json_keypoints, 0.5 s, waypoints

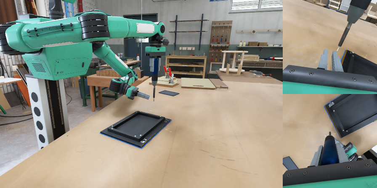R 563 189 266, 0 0 -100, -42 -91 0, 34. L 513 204 92, 92 25 -29, 29 -96 8, 12. Base. Camera 913 -687 391, -43 86 -28, 90 44 0
{"right": {"points": [563.5, 189.4, 385.8, 574.7, 213.8, 265.7, 551.9, 164.5, 265.9]}, "left": {"points": [401.9, 173.3, 126.5, 517.4, 188.3, 93.3, 508.2, 218.9, 90.8]}, "base": [0.0, 0.0, 0.000]}

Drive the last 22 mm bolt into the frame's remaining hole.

{"right": {"points": [634.2, 110.0, 378.1, 638.1, 118.9, 258.1, 629.7, 100.6, 258.1]}, "left": {"points": [443.3, 206.1, 208.0, 524.5, 212.0, 118.3, 509.6, 239.7, 112.4]}}
